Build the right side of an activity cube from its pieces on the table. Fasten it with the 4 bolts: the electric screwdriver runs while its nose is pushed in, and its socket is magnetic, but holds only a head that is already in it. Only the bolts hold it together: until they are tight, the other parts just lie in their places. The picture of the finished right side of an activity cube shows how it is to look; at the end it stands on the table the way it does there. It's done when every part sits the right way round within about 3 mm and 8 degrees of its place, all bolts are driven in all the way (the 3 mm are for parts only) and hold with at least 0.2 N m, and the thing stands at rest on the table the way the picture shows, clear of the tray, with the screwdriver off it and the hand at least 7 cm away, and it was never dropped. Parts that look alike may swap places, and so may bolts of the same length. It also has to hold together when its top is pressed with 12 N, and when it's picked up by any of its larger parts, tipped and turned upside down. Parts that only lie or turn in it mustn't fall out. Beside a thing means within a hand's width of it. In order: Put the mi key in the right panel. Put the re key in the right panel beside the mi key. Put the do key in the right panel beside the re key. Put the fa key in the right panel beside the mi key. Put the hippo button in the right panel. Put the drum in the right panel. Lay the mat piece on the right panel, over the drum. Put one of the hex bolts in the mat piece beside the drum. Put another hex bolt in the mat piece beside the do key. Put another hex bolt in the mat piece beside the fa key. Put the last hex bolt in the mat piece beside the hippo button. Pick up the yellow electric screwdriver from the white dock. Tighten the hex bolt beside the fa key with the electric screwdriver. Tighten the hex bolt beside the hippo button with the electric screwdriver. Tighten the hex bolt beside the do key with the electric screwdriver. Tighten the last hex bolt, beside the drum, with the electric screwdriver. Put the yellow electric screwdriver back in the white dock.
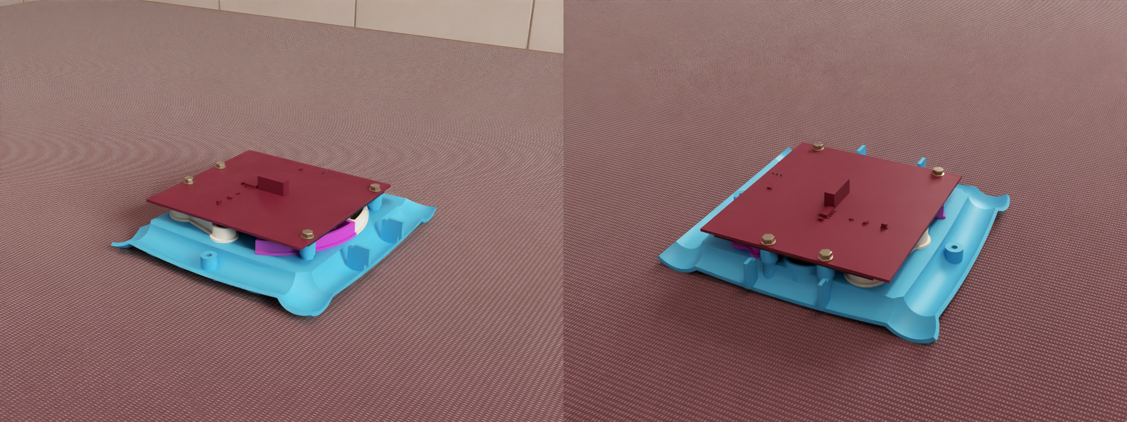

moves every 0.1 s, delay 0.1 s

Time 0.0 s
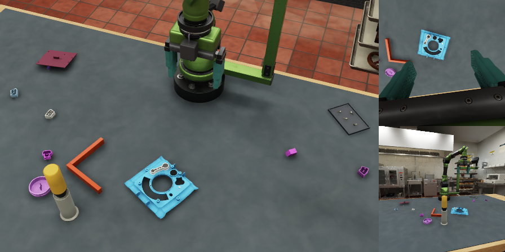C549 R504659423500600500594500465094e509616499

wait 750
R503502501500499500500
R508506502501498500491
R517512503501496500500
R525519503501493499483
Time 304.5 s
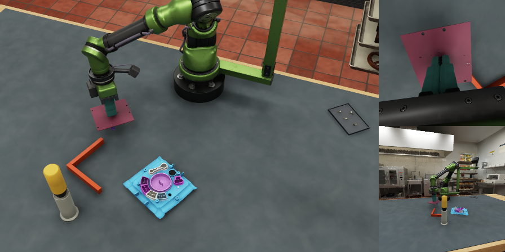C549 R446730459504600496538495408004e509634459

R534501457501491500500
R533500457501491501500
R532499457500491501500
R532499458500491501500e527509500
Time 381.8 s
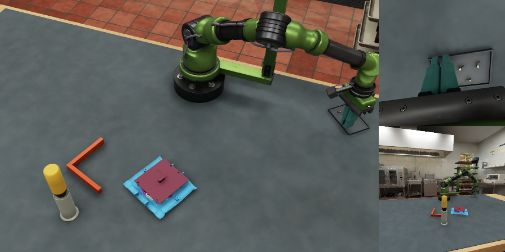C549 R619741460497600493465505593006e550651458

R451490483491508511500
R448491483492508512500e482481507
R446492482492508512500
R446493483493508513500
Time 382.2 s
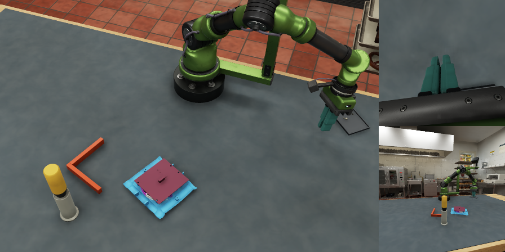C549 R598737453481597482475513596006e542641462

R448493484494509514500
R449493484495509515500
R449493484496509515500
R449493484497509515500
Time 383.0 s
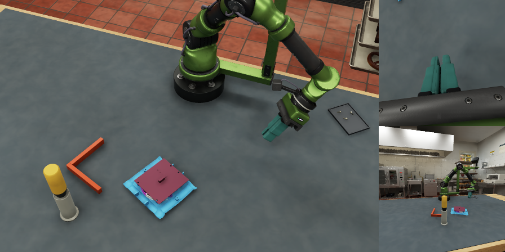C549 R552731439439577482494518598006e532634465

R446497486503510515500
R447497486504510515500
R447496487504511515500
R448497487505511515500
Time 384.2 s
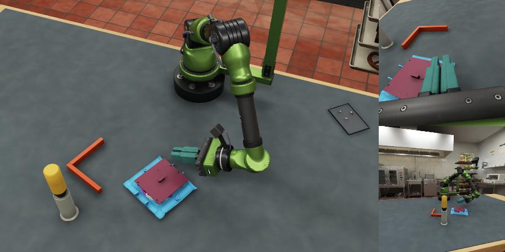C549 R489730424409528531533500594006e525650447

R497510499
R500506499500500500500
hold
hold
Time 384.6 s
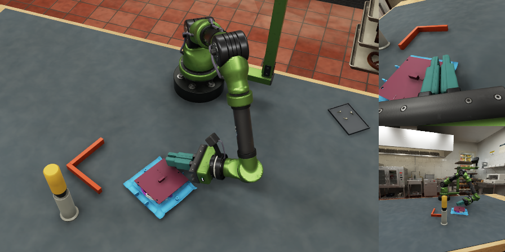C549 R487734423409524534535499594006e525655444

hold
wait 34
R500500499
R501501498
R501501497
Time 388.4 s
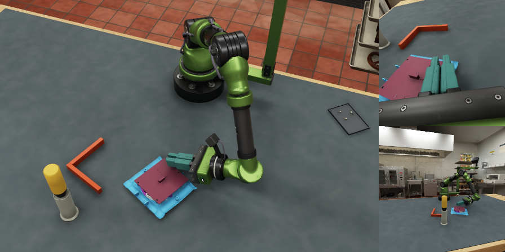C549 R487734423409525534535500594006e525655444

R501502498
R501502498
hold
hold
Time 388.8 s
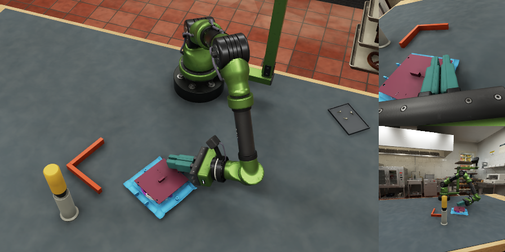C549 R487735422409524534535500594006e525656443

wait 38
R500500501
hold
R500501502
hold
hold
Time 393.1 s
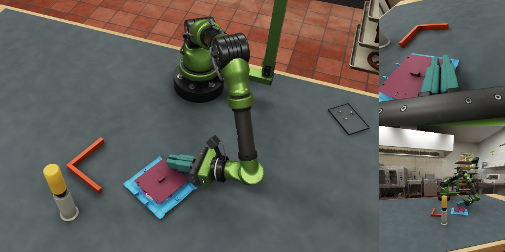C549 R487735422409524534535500594006e525656443

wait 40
R499500500
R499501500
R499501500
R499502500
R499502500
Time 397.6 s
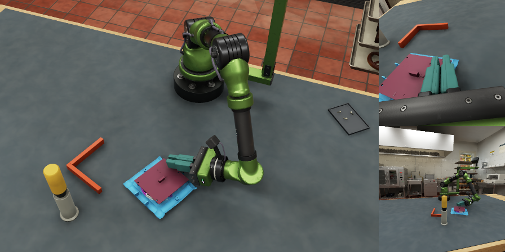C549 R487735422409524534535499594006e525656443

R500502500
R501502500
hold
R500501500
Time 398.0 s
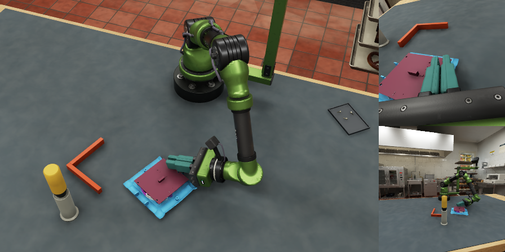C549 R487736422409524534535499594006e525657443

R500501500
R500501500
R500501499
R500501499
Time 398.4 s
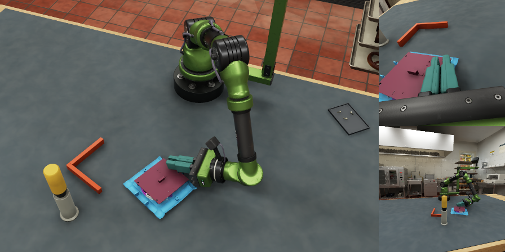C549 R487737422409524534535499594006e525657443

hold
R500500500
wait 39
R500500500500500500511
hold
R500500499
hold
hold
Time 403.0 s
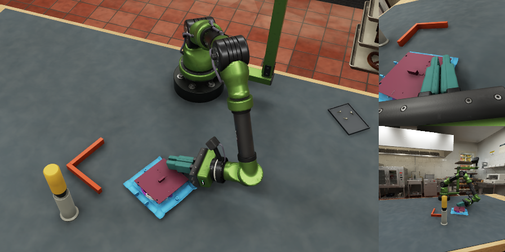C549 R487737422409524534535499594011e525657443

hold
hold
hold
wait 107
R502498500
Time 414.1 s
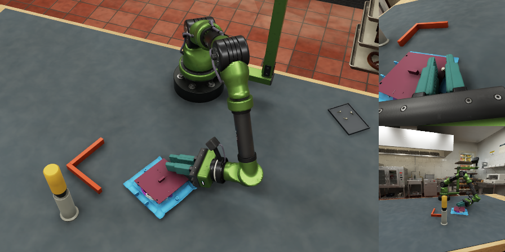C549 R487737422409524534535499594017e525657443

R506495500501499499500
R516493502502496496500
R526492505504492493500
R535492507507487489500
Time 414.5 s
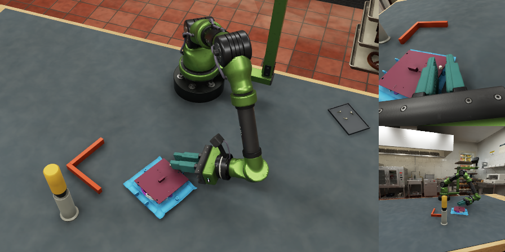C549 R492734423409527531531496595017e526655444

R541492509509484486500
R546493513510481485500
R548495516511479484500
R549497516513478484500
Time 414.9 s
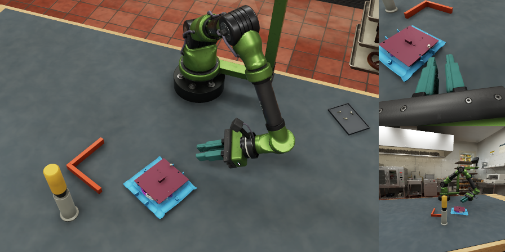C549 R510731427411543512503480598017e530645452

R550498516513477485500e501483517
R551500517513476485500
R552501518514476486500
R554501519515475487500
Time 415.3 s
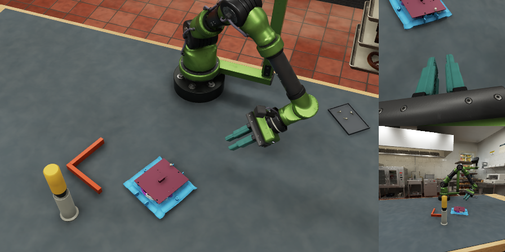C549 R532731435422562492464465586017e531637460

R554501519514475488495
R554501519514474488500
R555502520514473488500
R553503521514473489505
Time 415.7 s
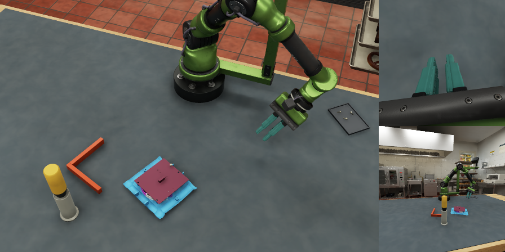C549 R555731443440577480429459557017e533634465

R551504520514473490500
R551504518514472490500e506507494
R551504517514472491500
R550503517513472491500
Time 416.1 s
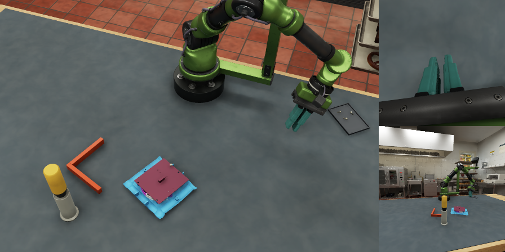C549 R577733451461589477408463514012e536635465

R550502519513471491500
R549503519513471492500
R549504518513471492500
R549504519512471492500
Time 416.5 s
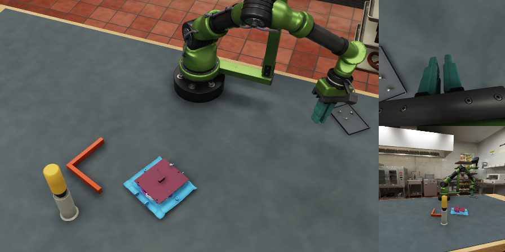C549 R599734459481597483409476467012e541640462

R548504520512471492500
R542505519511474493500
R535505515509479494500
R525504511506485495500
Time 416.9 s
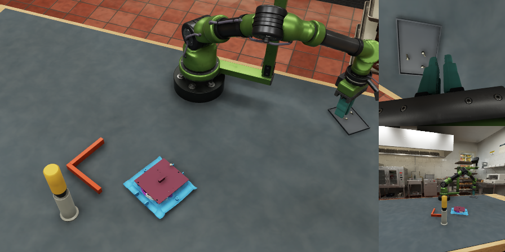C549 R618736467496600495428493431012e548648459

R516502507504490497500
R507501503502495498500
Re499504496
hold
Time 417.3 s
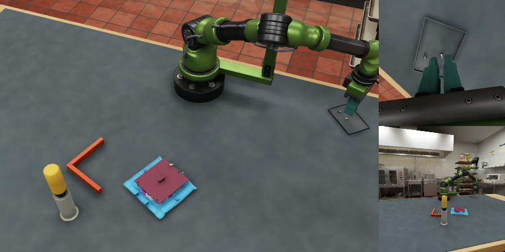C549 R624736470500600500437500422012e552653459

R500500500
hold
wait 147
R501502500
R502505499
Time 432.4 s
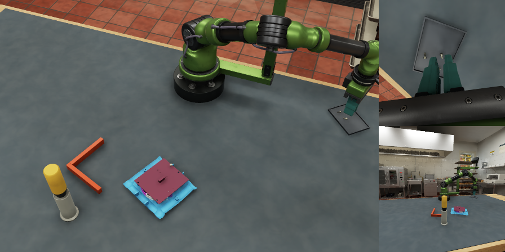C549 R624736470500600500437500422012e551653458

R503509498
R503512497500501500500
R503513497
R504513498
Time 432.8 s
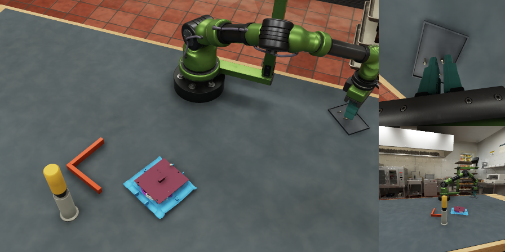C549 R625741469500600500436500423012e553656457

R503512499
R501510500
R500506500500501500500
R500504500
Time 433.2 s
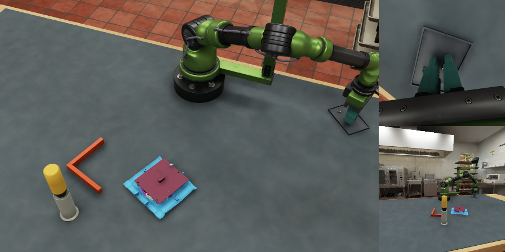C549 R626745469500600500436500423012e555659457

hold
hold
R500500500500500500496
hold
R500500500500500500496
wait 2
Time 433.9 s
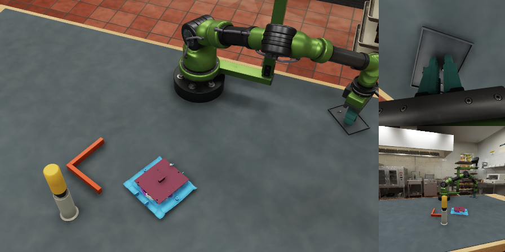C549 R626746469500600500435500424012e555659457

R500500500500500500497
hold
hold
R500500500500500500504
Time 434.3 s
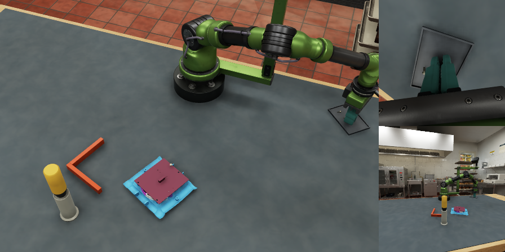C549 R626746469500600500435500424006e555659457

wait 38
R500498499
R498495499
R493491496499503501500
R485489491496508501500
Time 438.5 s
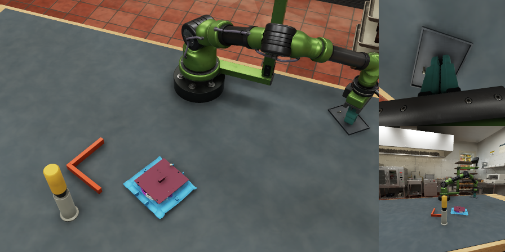C549 R626745468500600500435500424006e555658457

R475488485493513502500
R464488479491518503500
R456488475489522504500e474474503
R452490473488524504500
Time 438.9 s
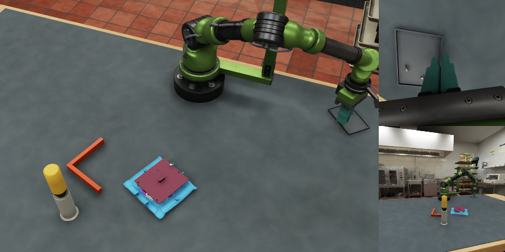C549 R616740462497600491423492437006e548650458

R451491473487524504500
R450491472487524505500
R450492471487525505500
R449495471487525505500
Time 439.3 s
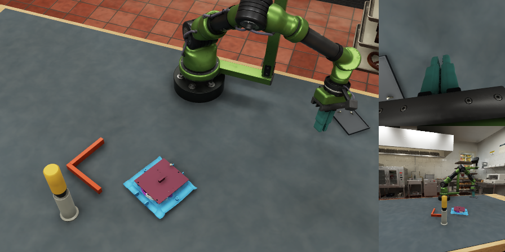C549 R595736451486596476407479470006e537639461

R448495473487525505500
R448493474487524506500e486489507
R448492474487523506500
R448494474487524506500
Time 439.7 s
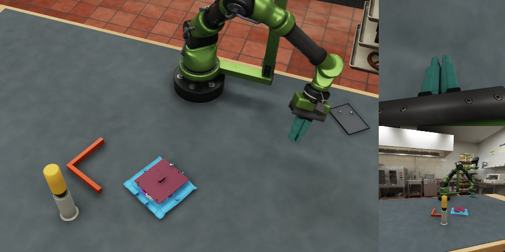C549 R573733439468589466405470510006e531633465

R449495475487524507500
R449495474486523507500
R449495475486522508500
R449494476487522508500
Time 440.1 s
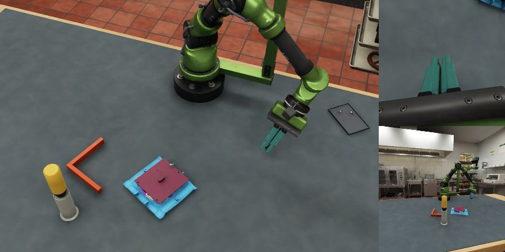C549 R550731428448578465418468548006e528631466

R449495477487521508500
R449497476487521509500e495510486
R449499475487521510500
R448499475487521510500
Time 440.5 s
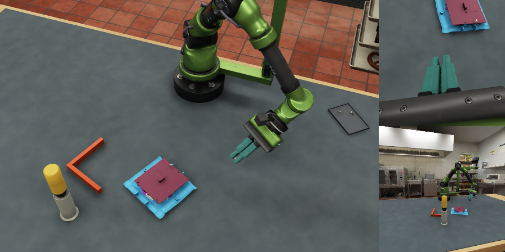C549 R528729417429564471443472577006e526634462

R449498476487520510500
R450497476488519511500
R451498476489518512500
R450499476489518512500
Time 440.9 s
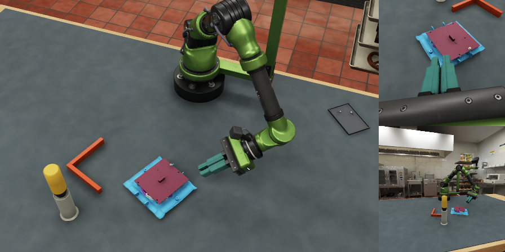C549 R506728407413548485473481594006e525641454

R452502478489517512500
R456506481490515511500
R465510486492512510500
R474512491495509507500e494527484
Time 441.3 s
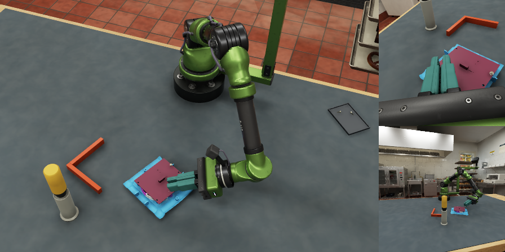C549 R486729398405531502500494600006e524653445

R485511495497505504500
R494509498
R500506499
hold
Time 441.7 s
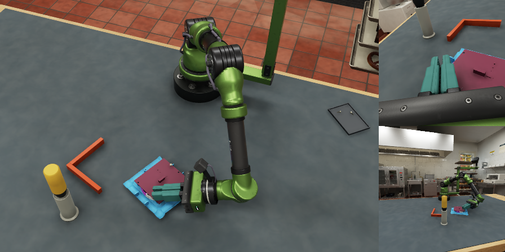C549 R478734395403524509510500600006e522662440

R501501500
hold
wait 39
R500501499
R500502498
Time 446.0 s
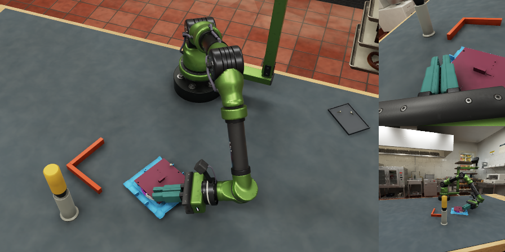C549 R478734395403524509509500600006e523662440

hold
R500501500
hold
hold
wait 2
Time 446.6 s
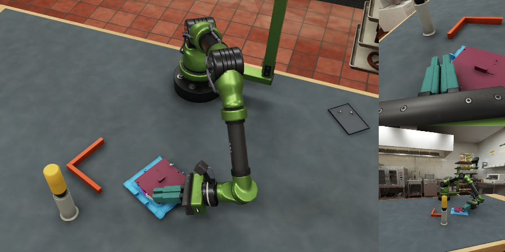C549 R479735394403524509509500600006e523663439

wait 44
R500501500
R501502500
R501502500
R500502500
R500502500
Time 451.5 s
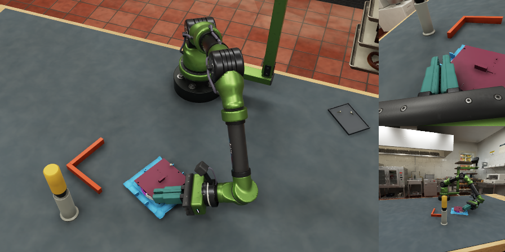C549 R479736394403524509509500600006e523663439

hold
R501501500
hold
R500501500
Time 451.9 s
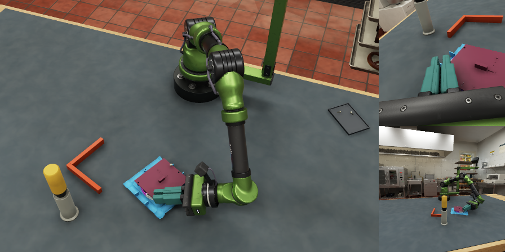C549 R479736394403524509509500600006e523664439

R500501500
R500502500
hold
hold
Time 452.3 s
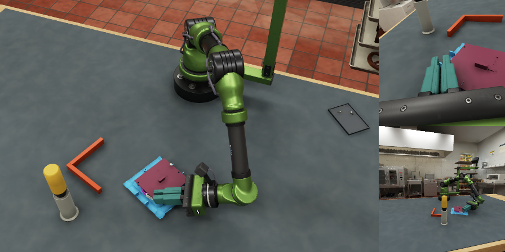C549 R479737394403524509509500600006e523664439

hold
hold
hold
hold
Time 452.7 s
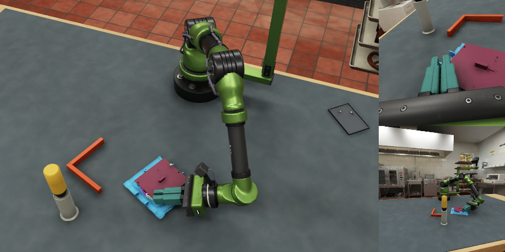C549 R479737394403524509509500600006e523664439

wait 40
R501500500500500500514
R501500500500500500511
hold
hold
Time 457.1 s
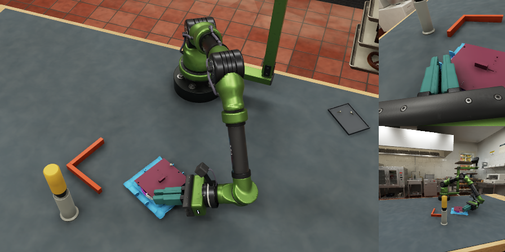C549 R479737394403524509509500600014e523664439

hold
hold
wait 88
R501499500
R504497500
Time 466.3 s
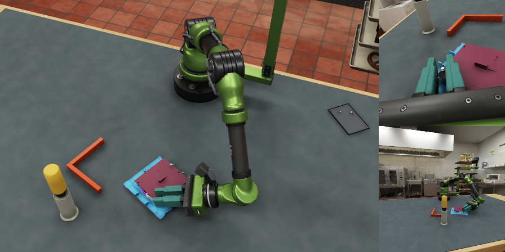C549 R479737394403524509509500600017e523664439

R511495503502497498500
R518493506504494496500
R527492512507489493500
R535493519510485491500
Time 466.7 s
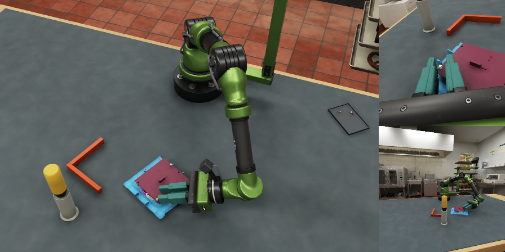C549 R483735396404526506505497600017e524660441

R540495523513482490500e500466521
R543496525515480489500
R544497525516478489500
R544498524516477489500
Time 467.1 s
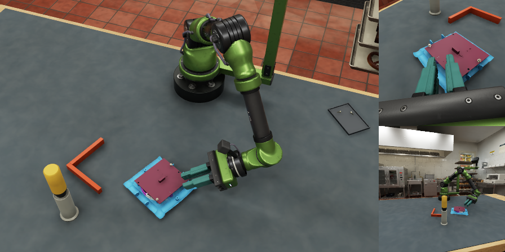C549 R500732405410541487478481595017e525646450

R545498524516476490500
R546499524516476491500
R547500524516475492500
R546500523516474493500
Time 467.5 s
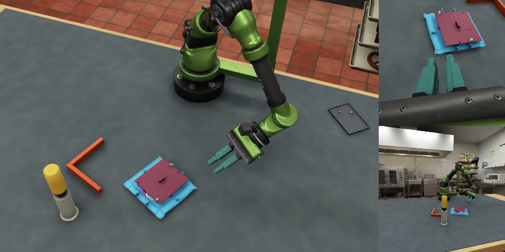C549 R519731415425559469443466574017e525635460

R545500524515474494500
R545501525515473494495e496489514
R545502526514472494500
R544503526514472495500
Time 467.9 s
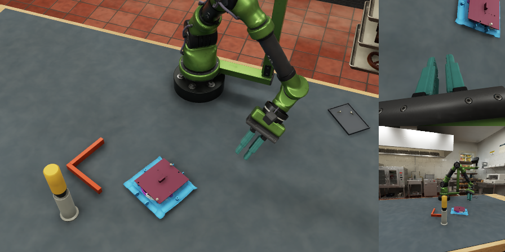C549 R539732426446573458416459537017e524629468

R546504527513472496505
R549505529513472496500
R549503530513471496500
R547501529512471496500e500501498
